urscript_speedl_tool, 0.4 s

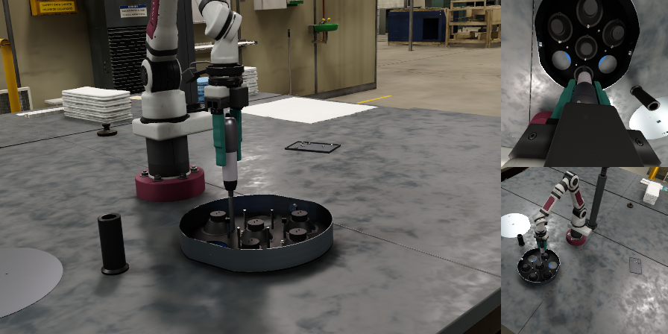R -54 274 1059, -1 100 -1, -60 -2 -80, 35. Camera 435, -1 27 96, 100 5 0

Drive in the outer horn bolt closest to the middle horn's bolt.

speedl(in_tool([0.000, 0.000, 0.010, 0.00, 0.00, 0.00]), a=5)
rq_move(255)
